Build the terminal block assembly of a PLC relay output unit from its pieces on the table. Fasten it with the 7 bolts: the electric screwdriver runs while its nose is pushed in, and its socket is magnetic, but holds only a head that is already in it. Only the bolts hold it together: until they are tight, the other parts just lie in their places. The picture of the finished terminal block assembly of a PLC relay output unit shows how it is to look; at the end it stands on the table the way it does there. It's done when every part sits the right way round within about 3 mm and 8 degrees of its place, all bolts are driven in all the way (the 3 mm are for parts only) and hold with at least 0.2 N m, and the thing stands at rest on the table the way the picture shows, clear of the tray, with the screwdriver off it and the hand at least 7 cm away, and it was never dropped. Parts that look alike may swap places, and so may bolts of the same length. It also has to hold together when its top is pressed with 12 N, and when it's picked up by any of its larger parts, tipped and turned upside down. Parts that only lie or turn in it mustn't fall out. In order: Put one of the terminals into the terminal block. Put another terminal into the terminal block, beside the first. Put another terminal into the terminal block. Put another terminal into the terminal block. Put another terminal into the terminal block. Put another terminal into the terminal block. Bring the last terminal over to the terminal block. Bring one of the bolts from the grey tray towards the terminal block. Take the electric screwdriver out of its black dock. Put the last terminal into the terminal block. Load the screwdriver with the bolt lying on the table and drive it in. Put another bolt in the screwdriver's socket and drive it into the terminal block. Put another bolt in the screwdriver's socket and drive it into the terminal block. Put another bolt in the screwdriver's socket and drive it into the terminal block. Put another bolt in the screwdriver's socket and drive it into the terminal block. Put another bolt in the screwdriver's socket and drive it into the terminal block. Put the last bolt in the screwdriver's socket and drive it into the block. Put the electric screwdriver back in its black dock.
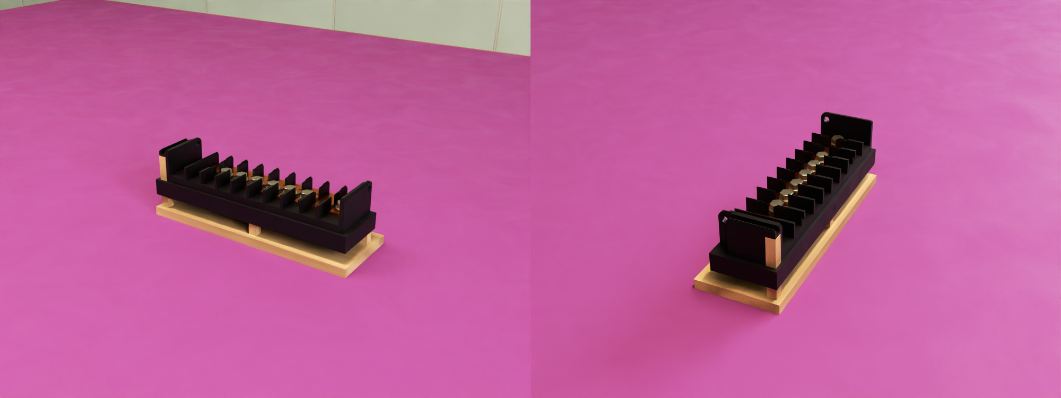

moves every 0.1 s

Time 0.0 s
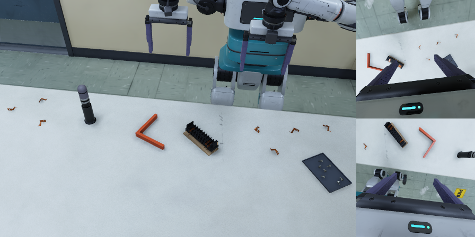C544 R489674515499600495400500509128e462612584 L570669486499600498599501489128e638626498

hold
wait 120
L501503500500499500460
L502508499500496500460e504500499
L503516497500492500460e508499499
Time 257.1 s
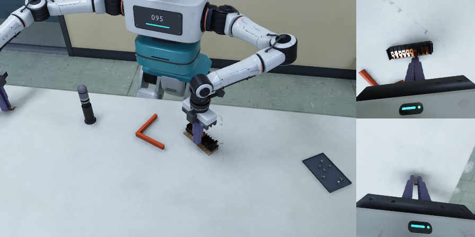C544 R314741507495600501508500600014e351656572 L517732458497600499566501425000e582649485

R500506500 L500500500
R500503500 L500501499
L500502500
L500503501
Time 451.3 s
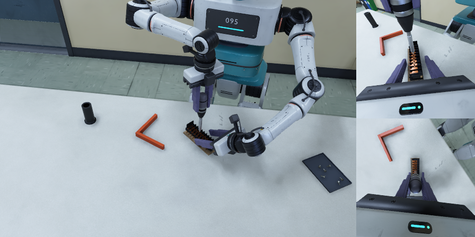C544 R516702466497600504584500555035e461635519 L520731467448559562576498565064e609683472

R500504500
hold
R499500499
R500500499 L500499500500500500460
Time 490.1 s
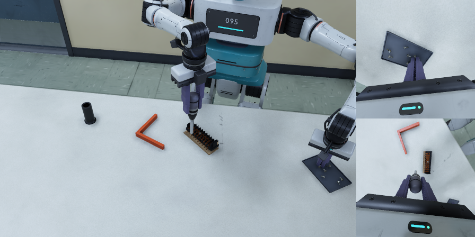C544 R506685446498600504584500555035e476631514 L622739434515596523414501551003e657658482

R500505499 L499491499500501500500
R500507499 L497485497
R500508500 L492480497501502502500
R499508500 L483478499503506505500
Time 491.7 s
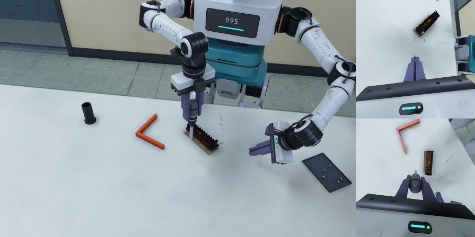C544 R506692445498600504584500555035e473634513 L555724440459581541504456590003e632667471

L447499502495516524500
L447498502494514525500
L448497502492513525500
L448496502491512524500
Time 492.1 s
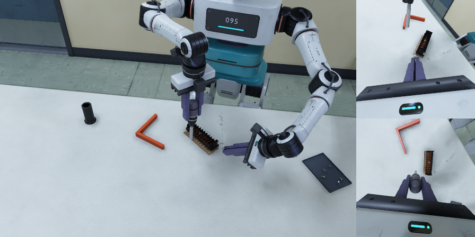C544 R506692445498600504584500555035e473634513 L533722442442567546539473588003e618674470

L448496503492510522500
L454498507493508518500
L462499511495505513500
L472500511497502507500
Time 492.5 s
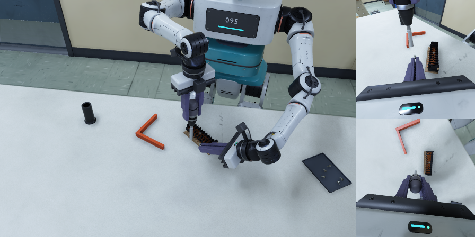C544 R506692445498600504584500555035e473634513 L514721446431554549555495583003e603679471

L480500509498501503500
L488500507
L494501504
L498501502
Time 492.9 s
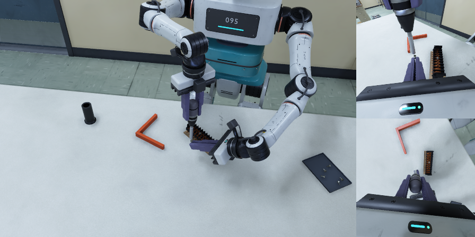C544 R506692445498600504584500555035e473634513 L508721449430553548556498583003e601680472

hold
hold
hold
hold
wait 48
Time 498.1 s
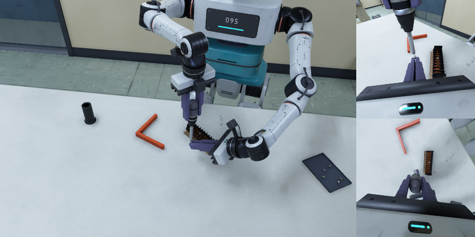C544 R506692445498600504584500555035e473634513 L508721449430553548556498583003e601680472

R500501501
R500503502
R500505501
R500505500 L500499500
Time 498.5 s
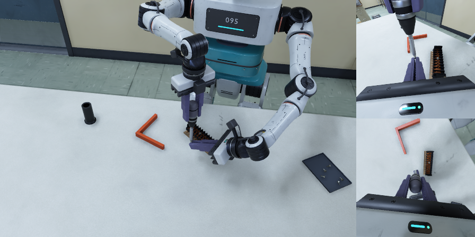C544 R506694446498600504584500555035e473634514 L508721449430553548556498583003e601680472

R500504500
R500503500500499500500
R500502500500495500500
R500502500500488500500
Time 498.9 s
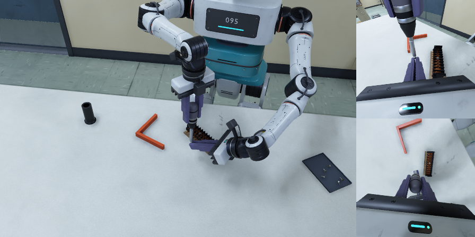C544 R506695446497600504580500560035e472635513 L508721449430553548556498583003e601680472

R500502500500479500500
R500502500500472500500 L500498500501500501500
R500501500500469500500
R500501500500469500500
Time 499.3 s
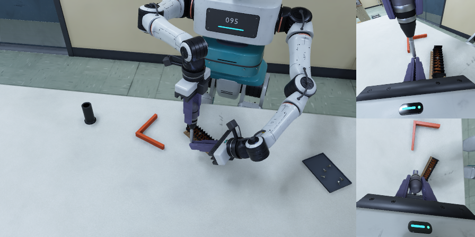C544 R507695445496600502548500588035e472636513 L508722449430553549556497583003e601680472

R500501500500469501500
R500501500500469501500
R500502500500469500500
R499502500501469500500
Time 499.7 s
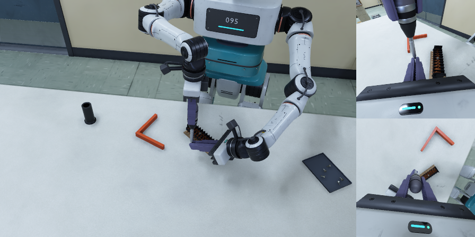C544 R508695445496600500502500600035e472637513 L508721449430553549556498583003e601680472

R499501501501469500500
R500501501500469500500
R500502501500469500500
R500502500500469500500
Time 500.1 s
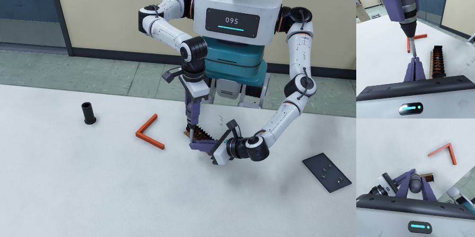C544 R509695446496600498461500592035e472638513 L508721449430553549556497583003e601680472

R501501500500469500500
R501501500500469500500
R500501500500468500500
R500501500500468500500
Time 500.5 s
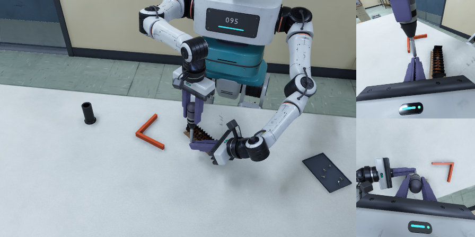C544 R509695447497600496418500558035e473638512 L508721449430553549556497583002e601680472

R500501500500469500500
R501501500500470500500
R501500500500473499500
R501500500500479499500
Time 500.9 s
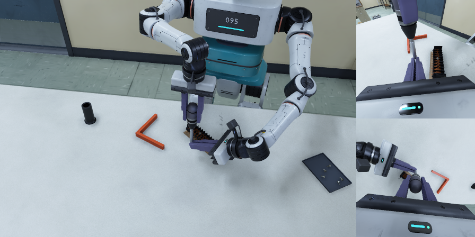C544 R509696448499600495402500518035e473639512 L508721449430552549556498583003e601680472

R501500500500491500500
R501499500500503500500
R500499500500511500500
R500500500500513499500
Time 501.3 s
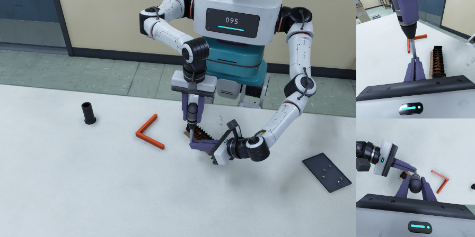C544 R509696447498600495403500524035e473639512 L508721449430552549556498583003e601680472

R500500500500509499500
hold
hold
hold
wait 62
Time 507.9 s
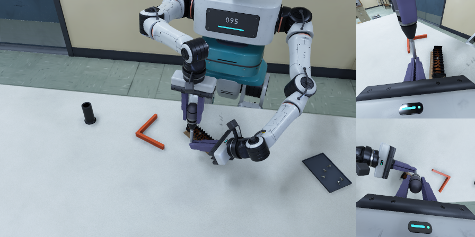C544 R509696447499600495404500529035e473639512 L508721449430552549556498583003e601680472

L499500500500500500540
L499500500500500500540
L500500500500500500540
L501500500500500500540
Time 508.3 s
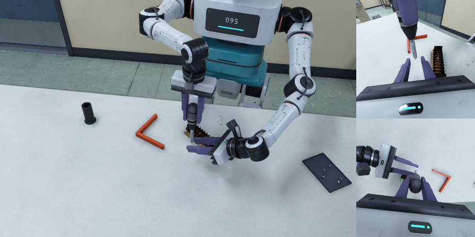C544 R510696447499600495404500529035e473639512 L508721449430552549556498583043e601680472

L501500500500500500528
hold
hold
hold
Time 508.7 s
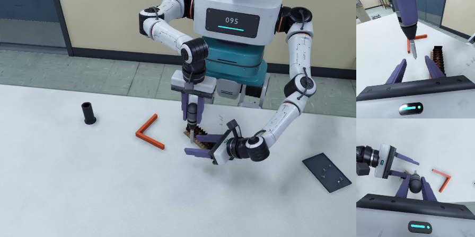C544 R510696447499600495404500529035e473639512 L508721449430552549556498583065e601680472

hold
L502500498
R500499501 L505500496
R501499502 L511499497499502500500
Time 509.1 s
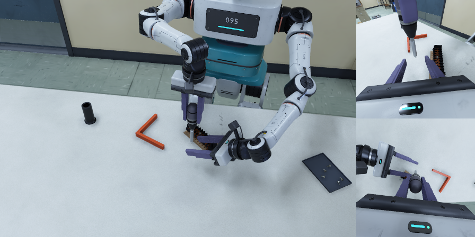C544 R509696448499600495404500529035e473639512 L509721448430552549556498583065e601680472

R501498504 L517499500498504499500
R504498511 L522498508498507498500
R506499519 L525497518498511497500e518494496
R510500528e482496509 L521500526497513497500
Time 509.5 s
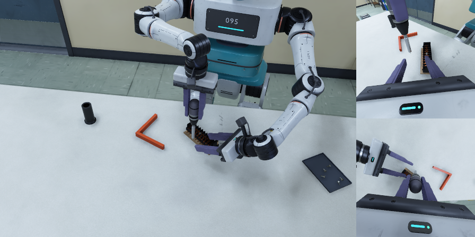C544 R511696452499600495404500529035e468639514 L518721452437556554564498576065e607678471

R512501535 L515506531498513497500
R512503535 L507512529499510498500
R511504531501500500500 L499517522500506499500
R507507521 L495518515
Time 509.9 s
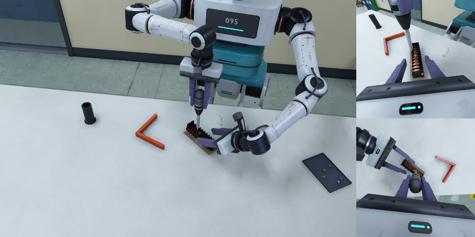C544 R516698468498600495404500529035e460639518 L521727465448559562575498566065e610680471

R503509512 L494517510
R501510505 L495512506
R500508502 L497507503
R500506501 L499504501
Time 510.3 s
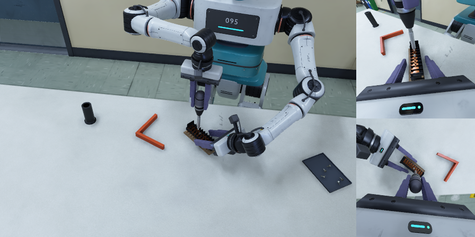C544 R517702470499600495404500529035e459641519 L520731467448559562575498566065e609683472

R500504500
R500502500
R501501500
hold
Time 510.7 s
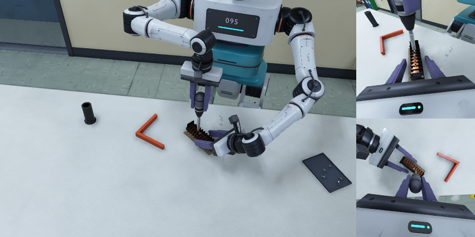C544 R517704470499600495404500529035e458642518 L520731467448559562575498566065e609684472

hold
L500499500500500500460
L500499500500500500460
L500500500500500500460
hold
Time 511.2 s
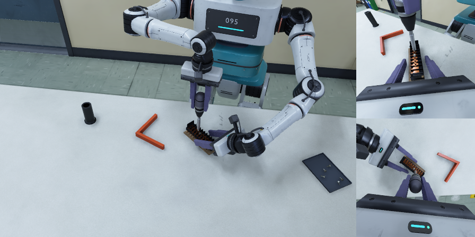C544 R517704470499600495404500529035e458642518 L520731467448559562575498566065e609683472

hold
L500500500500500500460
L500500500500500500490
L500500500500500500490
L500500500500500500490
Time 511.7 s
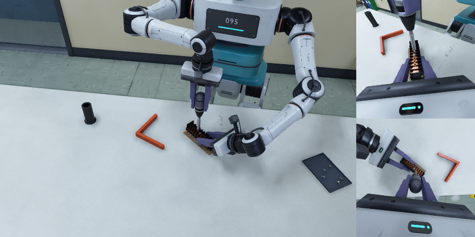C544 R517704470499600495404500529035e458642518 L520731467448559562575498566038e609683472

hold
hold
hold
hold
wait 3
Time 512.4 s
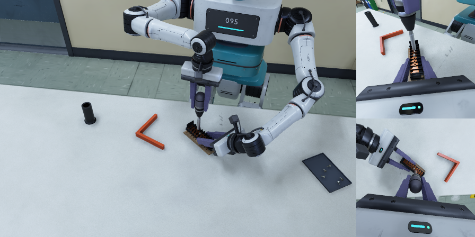C544 R517704470499600495404500529035e458642518 L520731467448559562575498566038e609683472

hold
hold
hold
hold
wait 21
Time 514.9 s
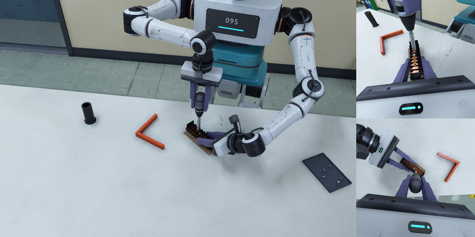C544 R517704470499600495404500529035e458642518 L520731467448559562575498566038e609683472

hold
hold
hold
hold
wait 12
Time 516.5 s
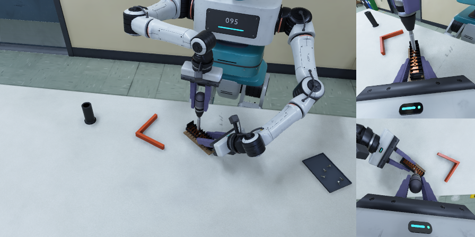C544 R517704470499600495404500529035e458642518 L520731467448559562575498566038e609683472

hold
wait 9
R499499499
R498500498
R498501498
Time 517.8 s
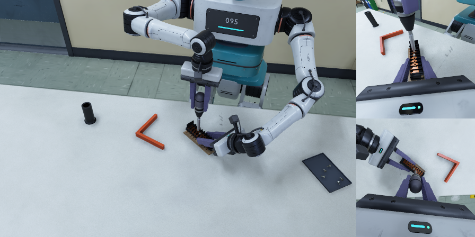C544 R517704470499600495404500529035e458642518 L520731467448559562575498566038e609683472

R499502499
R499501499
R499501500
R500501500
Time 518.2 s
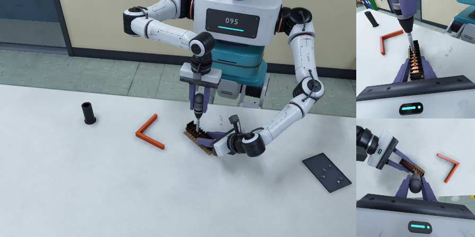C544 R516705469499600495404500529035e458642518 L520731467448559562575498566038e609683472

R501501500
hold
R501501501
hold
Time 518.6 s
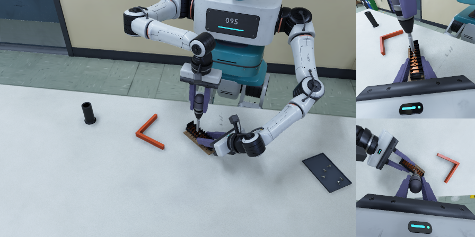C544 R516705469498600495404500529035e458642518 L520731467448559562575498566038e609684472

R500502500
hold
R500503500
hold
hold
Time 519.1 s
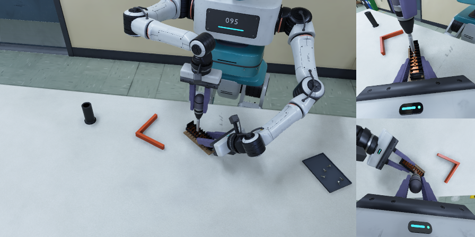C544 R516705469498600495404500529035e458642518 L520731467448559562575498566038e609684472

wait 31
R500502500
R499502499
R499501499
R500501499
R501501499
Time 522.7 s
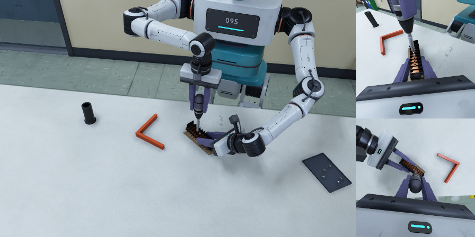C544 R516705469499600496404500529035e458642518 L520731467448559562575498566038e609684472

R502501500
R503502501
R502502502
R500501503
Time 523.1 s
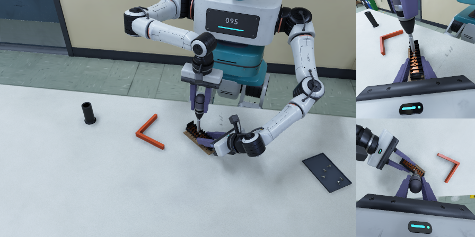C544 R517705469498600495404499529035e459642518 L520731467448559562575498566038e609684472

R498501503
R497501502
R497499500
R498499499
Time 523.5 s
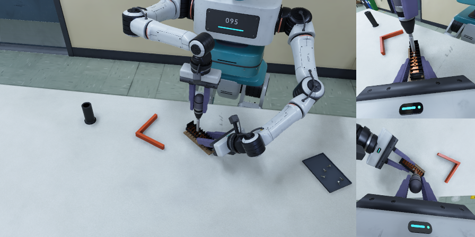C544 R516706470499600495404501529035e457643519 L520731467448559562575498566038e609683472

R499499499
R501499500
hold
R501500501
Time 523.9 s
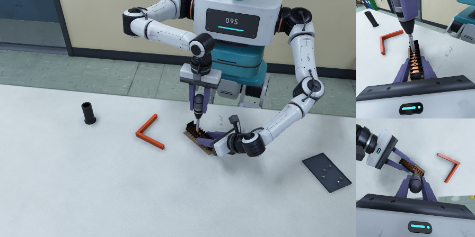C544 R516706470499600495404500529035e458643519 L520731467448559562575498566038e609683472

hold
R501500500
hold
hold
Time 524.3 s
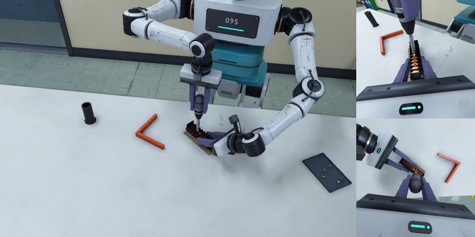C544 R516706470499600495404500529035e458643518 L520731467448559562575498566038e609683472

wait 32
R500500500
hold
R501501499
R500501499
R499501499
R499501498
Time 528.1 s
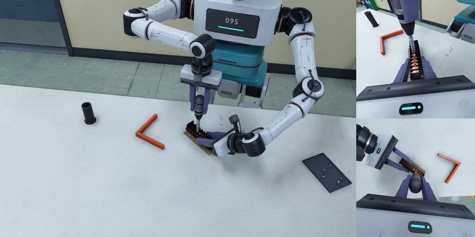C544 R517706469499600496404500529035e458643518 L520731467448559562575498566038e609683472

R501501498
R502502499
R503502500
R502501502
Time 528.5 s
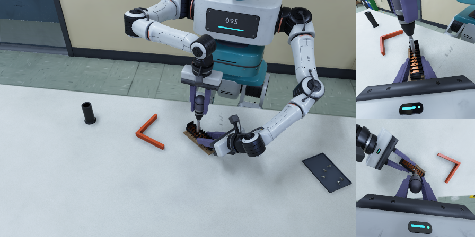C544 R517707469498600496404499529035e459643518 L520731467448559562575498566038e609684472

R502501503
R500501503
R498501502
R497501500
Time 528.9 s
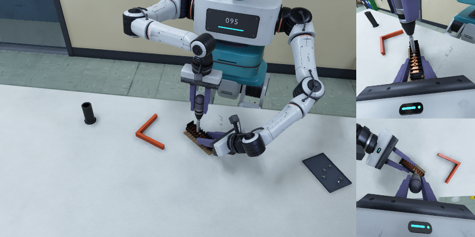C544 R517706470498600494404500529035e458643519 L520731467448559562575498566038e609684472

R498501498
R500501498
hold
R501502500
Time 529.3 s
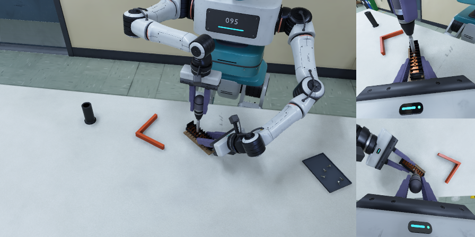C544 R516706469499600496404500529035e458643518 L520731467448559562575498566038e609684472

R501503501
R501504501
R501505501
R501505501
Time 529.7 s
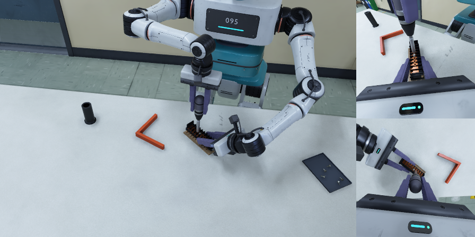C544 R517707470498600495404500529035e458643518 L520731467448559562575498566038e609684472

R501505500
hold
hold
R501504500
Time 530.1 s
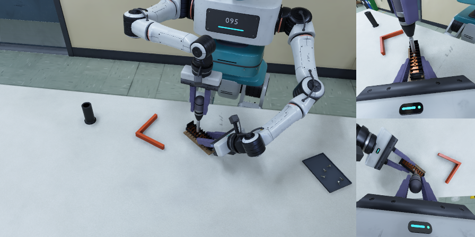C544 R517707470498600495404500529035e458644518 L520731467448559562575498566038e609684472

hold
R501505500
hold
R500505500
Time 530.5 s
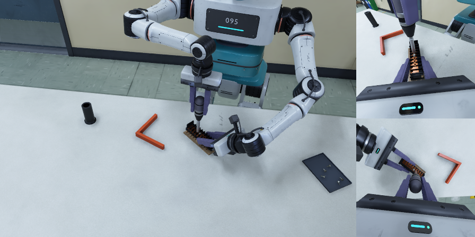C544 R517708470498600495404500529035e458644518 L520731467448559562575498566038e609684472

hold
hold
R500504500
hold
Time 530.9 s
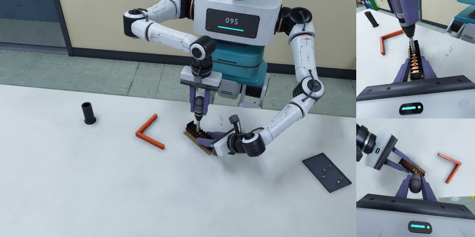C544 R517708470498600495404500529035e458644518 L520731467448559562575498566038e609684472

R500504499
L500500500500500499500
R500504500 L500501500499500499500
R500504500
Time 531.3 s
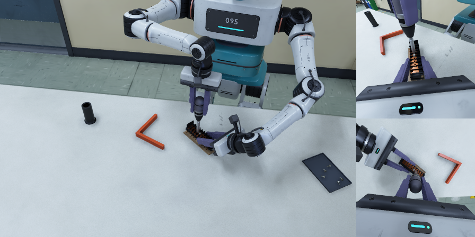C544 R517708469499600496404500529035e458644518 L520731467448559562575498566038e609683472

R500505500
hold
hold
hold
